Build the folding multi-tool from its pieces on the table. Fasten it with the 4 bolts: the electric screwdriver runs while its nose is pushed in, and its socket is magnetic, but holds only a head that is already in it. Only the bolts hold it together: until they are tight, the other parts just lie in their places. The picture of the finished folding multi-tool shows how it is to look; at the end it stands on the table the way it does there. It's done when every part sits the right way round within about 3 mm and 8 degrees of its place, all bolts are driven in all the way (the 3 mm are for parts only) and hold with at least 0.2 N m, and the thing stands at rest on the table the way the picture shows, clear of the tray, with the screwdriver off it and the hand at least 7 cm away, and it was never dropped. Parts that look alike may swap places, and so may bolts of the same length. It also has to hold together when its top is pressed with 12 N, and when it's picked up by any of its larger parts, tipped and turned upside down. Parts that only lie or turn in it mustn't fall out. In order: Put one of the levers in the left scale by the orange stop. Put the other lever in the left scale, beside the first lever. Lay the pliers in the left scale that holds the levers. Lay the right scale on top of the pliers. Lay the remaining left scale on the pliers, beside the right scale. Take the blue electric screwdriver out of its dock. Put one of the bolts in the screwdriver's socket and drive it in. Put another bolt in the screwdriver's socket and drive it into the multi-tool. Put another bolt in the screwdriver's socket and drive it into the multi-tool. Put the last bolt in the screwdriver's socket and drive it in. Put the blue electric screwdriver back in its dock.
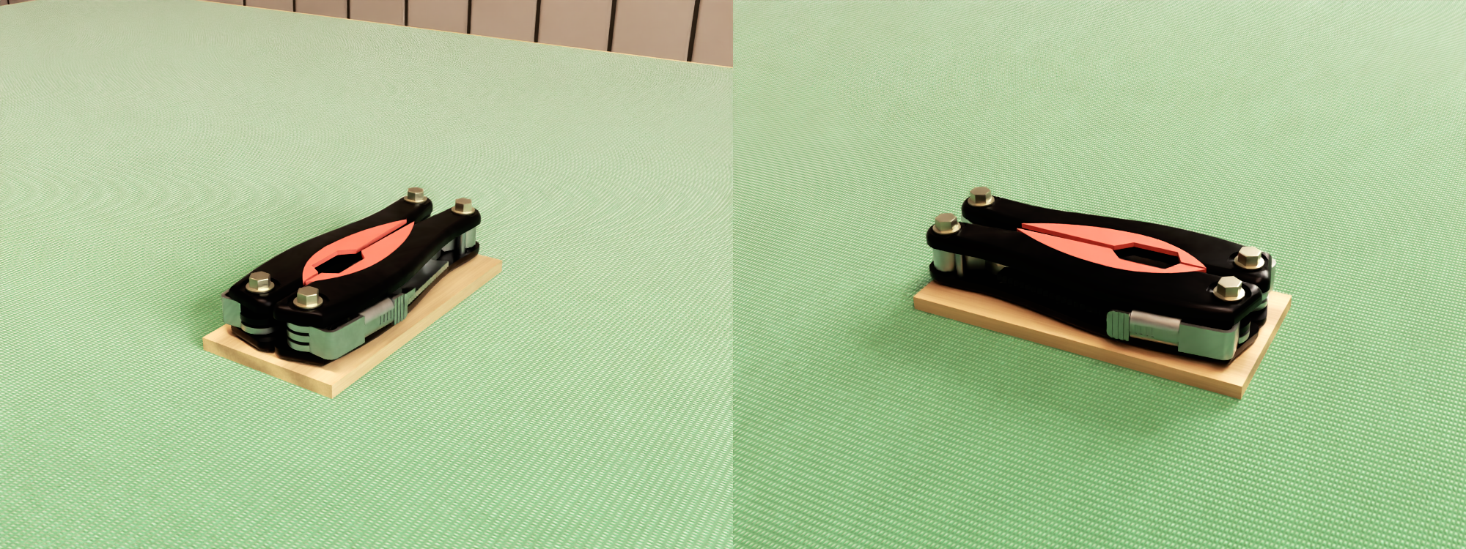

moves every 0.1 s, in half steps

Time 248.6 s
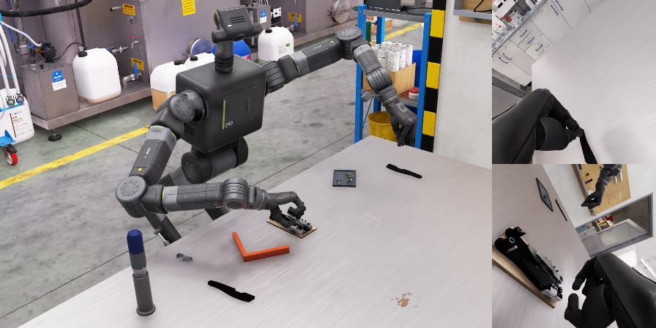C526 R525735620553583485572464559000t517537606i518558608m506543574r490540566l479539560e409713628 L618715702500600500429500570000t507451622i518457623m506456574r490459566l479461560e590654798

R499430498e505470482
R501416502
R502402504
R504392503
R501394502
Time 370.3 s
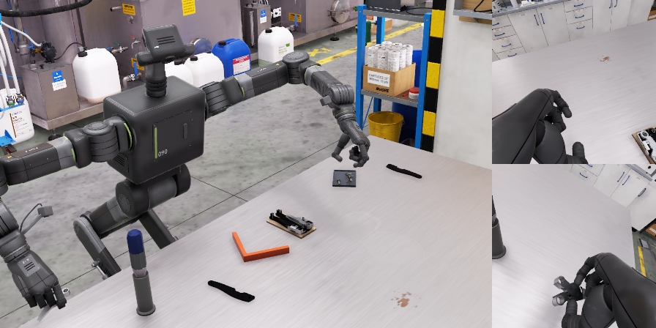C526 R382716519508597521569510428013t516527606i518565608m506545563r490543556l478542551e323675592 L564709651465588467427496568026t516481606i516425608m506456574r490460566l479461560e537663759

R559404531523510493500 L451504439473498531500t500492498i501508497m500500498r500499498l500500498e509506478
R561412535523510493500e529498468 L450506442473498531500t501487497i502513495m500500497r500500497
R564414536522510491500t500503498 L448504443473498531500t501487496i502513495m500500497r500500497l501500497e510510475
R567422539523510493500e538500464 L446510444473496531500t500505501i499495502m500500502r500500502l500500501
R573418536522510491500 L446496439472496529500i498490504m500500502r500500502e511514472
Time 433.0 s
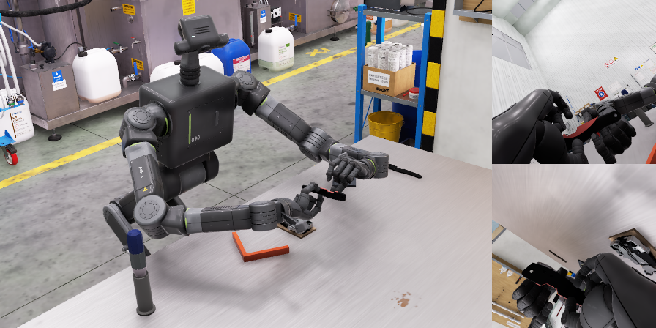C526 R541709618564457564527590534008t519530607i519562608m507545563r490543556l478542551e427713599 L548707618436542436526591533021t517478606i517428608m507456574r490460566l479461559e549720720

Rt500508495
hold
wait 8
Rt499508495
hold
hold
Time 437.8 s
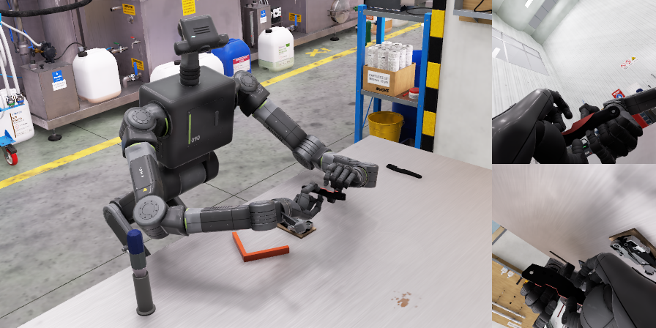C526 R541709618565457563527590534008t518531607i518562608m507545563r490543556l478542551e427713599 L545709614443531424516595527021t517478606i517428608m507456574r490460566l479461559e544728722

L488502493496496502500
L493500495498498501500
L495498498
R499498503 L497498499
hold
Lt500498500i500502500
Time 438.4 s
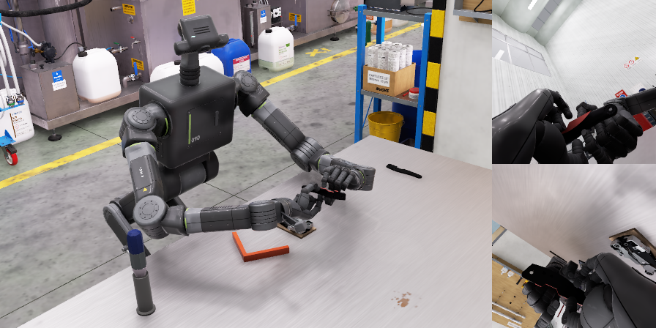C526 R541708618565457563527590534008t518531607i518562608m507545563r490543556l478542551e427713599 L543709612444530423515595526021t517478606i517428608m507456574r490460566l479461559e542729721

Lt501495500i501505500
hold
Li501505500
Lt499502500i500505500
Lt499503500i500505500
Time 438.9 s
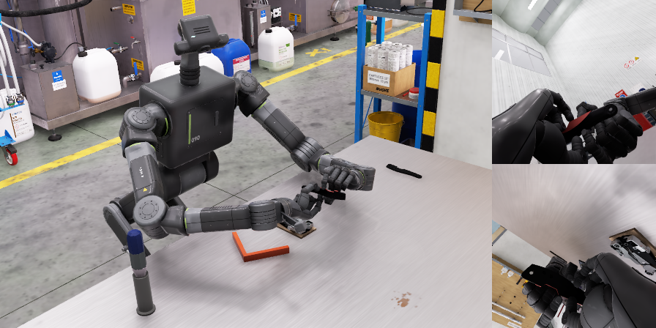C526 R541708618565457563527590534008t518531607i518562608m507545563r490543556l478542551e427713599 L543709612444530423515595526014t517474607i518434608m507456574r490460566l479461559e542729721

Li500505500
Rt499507496 Lt500500499i500501499
Lt501496499i501503498m500500499r500500499l500500499
Lt501492498i501505497m500500497r500500497l500500497
Ri502490495 Lt501492498i501507497
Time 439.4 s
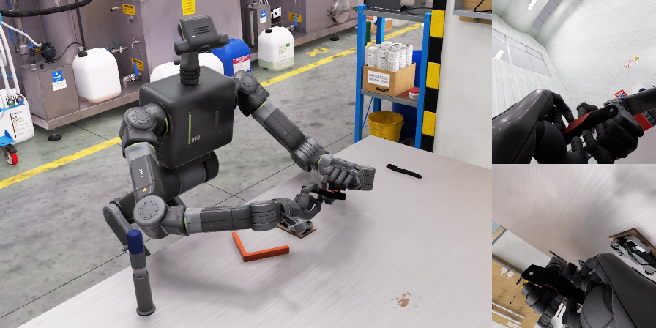C526 R541709618565457563527590534008t518531607i518562608m507545563r490543556l478542551e427713599 L543709612444530423515595526012t517474606i518437607m507456573r490460565l479461558e542729721

Lt500493498i501508497m500500497r500500497l501500497
Lt500493498m500500497r500500497l501499498
Li502509497m500500497l501499498
Li502509496m500500497r500500497l500500498
Lm500500497l500500498
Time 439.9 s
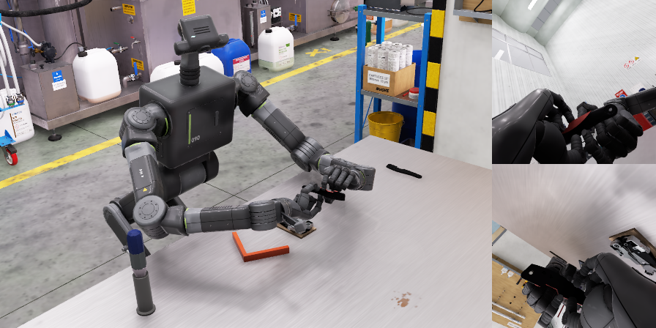C526 R541708618565457563527590534008t518531607i519562608m507545563r490543556l478542551e427713599 L543709612444530423515595526010t517472607i518437608m507456568r490460561l479460555e542729721

Li501509496m500500497r500499497l500500498
Lm500500497r500499497l500499498
Lm500500497
Lm500499498r500499498l500499499
Lm500499498l500499499
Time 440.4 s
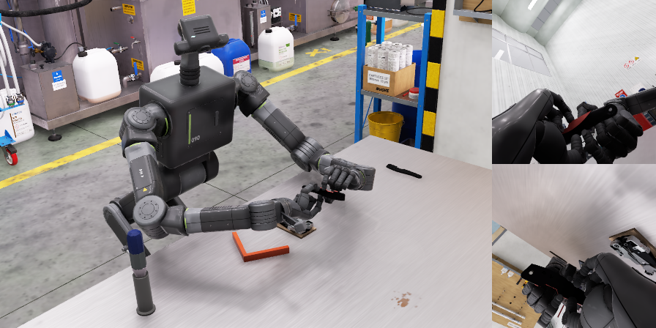C526 R541709618565457563527590534008t518531607i519562608m507545563r490543556l478542551e427713599 L543709612444530423515595526010t517471607i518437608m507455563r490459557l479459552e542729721

Lr500499499
Lr499499499
hold
Rt500508495 Lr499499499
hold
hold
Lr500499500
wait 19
Ri501491496
hold
hold
hold
hold
hold
hold
hold
hold
hold
hold
hold
hold
Rt501507497i501492497 Lt500494496
Rt500503499i500497499
Rt500499500i500501500
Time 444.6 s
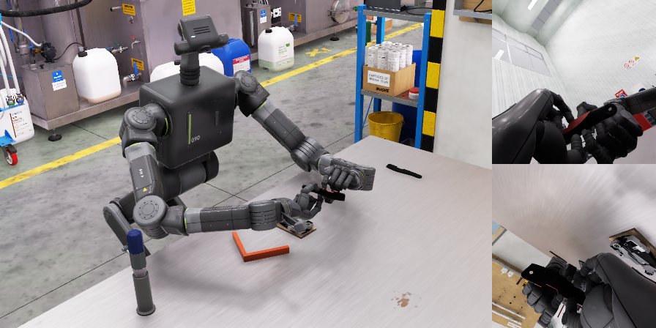C526 R541708618565457563527590534008t518530607i518562608m507545563r490543556l478542551e427713599 L543709612444530423515595526010t517471607i518437608m507455562r490457556l478458551e542729721

hold
Rt500498500i500502500
Rt500497500i500503500
Rt500494501i500506500m500500501
Rt499492500i499509500m500499505r500499502l500499501
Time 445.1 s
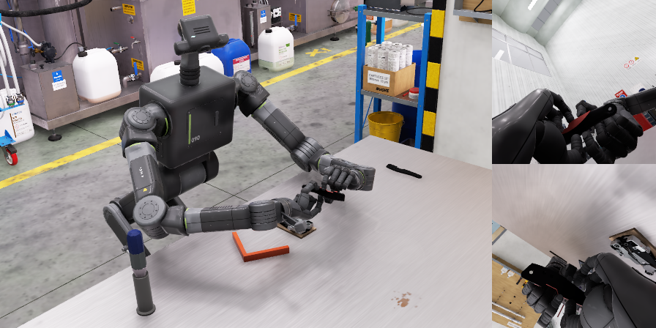C526 R541708618565457563527590534015t518525607i518567608m507545563r490543556l478542551e427713599 L543709612444530423515595526010t517471607i518437608m507455562r490457556l478458551e542729721

Rt499495500m500498507r500498506l501498505
Rt499498499m500498508r500498504l500498504
Rm500500506r500498506l501499506
Rm500501504r500499505
Ri499500500m500501503r500499505l501499504
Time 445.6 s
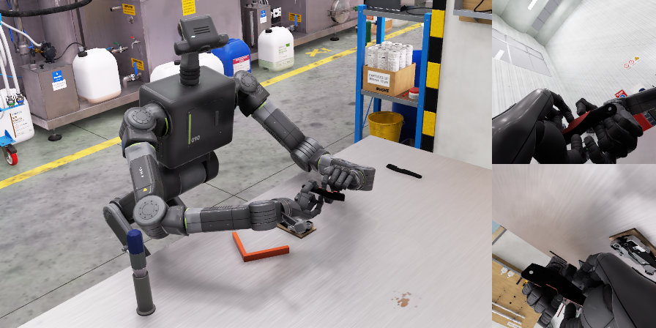C526 R541708618565457563527590534021t517522607i517573608m507543573r490540564l479540558e427713599 L543709612444530423515595526010t517471607i518437608m507455562r490457556l478458551e542729721

R497498499r500500502l500500502
R493500495r500500501
R485504487
R478512482r500500501
R470514474496498500500
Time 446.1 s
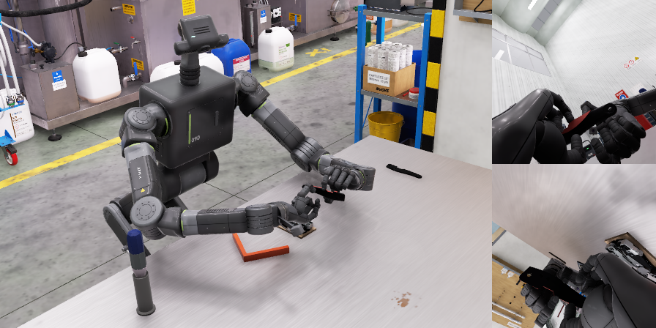C526 R538710615565457563527590534021t517522607i516573608m507544574r490540566l479539559e425714599 L543709612444530423515595526010t517471607i518437608m507455562r490457556l478458551e542729721

R467514469491494500500e485490492 Lt499495496
R467510467484492499500 L496500506503500496500
R469506468477490498500 L494502510506500495500
R470500470471486499500 L490506516513500489500
R469498473467484500500 L485508520519502484500
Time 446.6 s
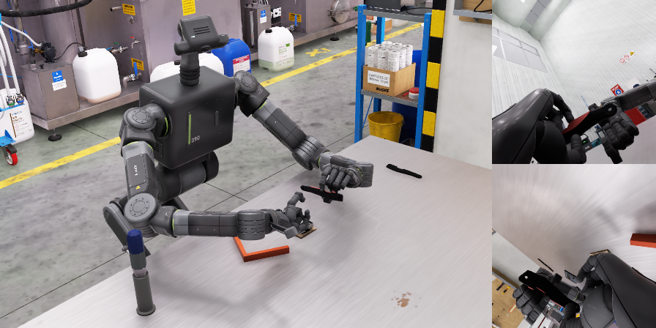C526 R530713607558469575525595519021t517522607i516573608m507544574r490540566l479539559e422710596 L542711614445538425520593532010t517471607i518437608m507455562r490457556l478458551e543729724

R468496471464484499500 L481512525525502479500
R470496470462484500500 L477512526528502475500
R472494474462484499500 L476514529529502473500e544460541
R473492475464482499500 L476516529529502473500
R471492476464482499500 L477518526532502474500
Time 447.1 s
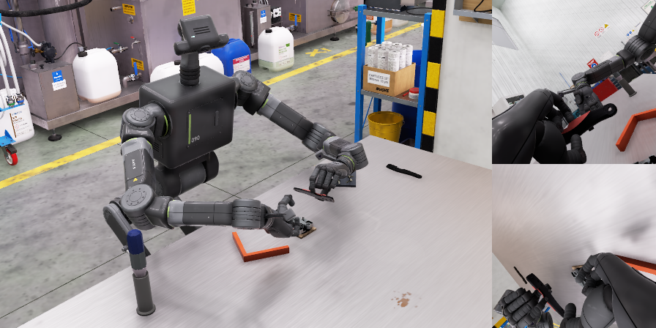C526 R522713600546495589525596492021t517522607i516573608m507544574r490540566l479539559e421701593 L537717621456566439540575552010t517471607i518437608m507455562r490457556l478458551e553722734

R472490474464484499500 L475518526532502474500
R472492474464484499500 L475516526532502474500
R471492476464484499500 L473520526532502474500
R471494476463484498500 L475522526532502474500
R474494477463484498500 L476526525531502472500
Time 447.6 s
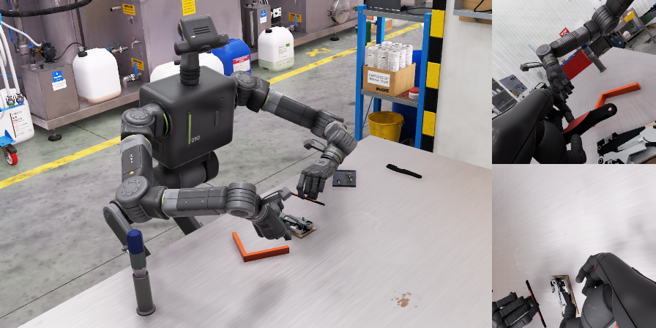C526 R514713594533524591529589466021t517522607i516573608m507544574r490540566l479539559e420694590 L531723628473588461555547569010t517471607i518437608m507455562r490457556l478458551e560710737

R474496477464482499500 L476526525531502472500
R471494476462482500500e488470493 L475524526531502472500e514452482
R468494475462484500500 L475524526532502474500
R470492479464484499500 L475524523532502474500
R471492481464484499500 L478530519528502475500
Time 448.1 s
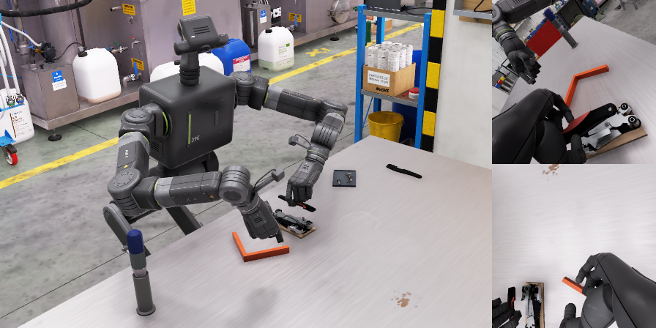C526 R507714587520552583536575445021t517522607i516573608m507544574r490540566l479539559e416688589 L526731634495599487563513577010t517471607i518437608m507455562r490457556l478458551e563699733

R473490480464484499500 L480532514524502480500
R474490477464484499500 L486532511519502484500
R474494479464484499500 L489528510513502489500
R473496480464482499500 L495522509
R473494482464482499500 L498514505501500497500
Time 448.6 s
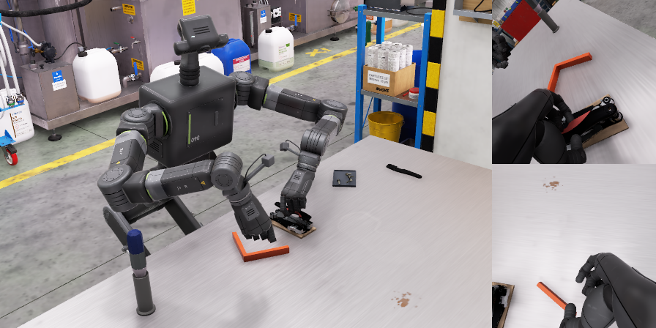C526 R499714581510575565546555430021t517522607i516573608m507544574r490540566l479539559e410684588 L523739637505600500564497576010t517471607i518437608m507455562r490457556l478458551e563697728

R473494482463484498500
R471496481463484498500 L501500502500500500500
R468498480464484499500
R471498481464484499500
R471500481464484499500 L499498503
